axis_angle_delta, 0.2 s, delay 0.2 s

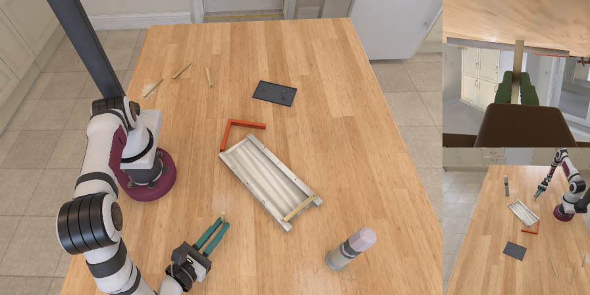R 236 -169 816, 54 81 -25, -83 56 0, 11. Camera 282 -392 1489, -7 57 -82, 100 3 -6

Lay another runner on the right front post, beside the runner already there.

position: 1.4 0.7 2.9; rotation: -0.35 0.74 0.57 14.9; gripper: 0.0
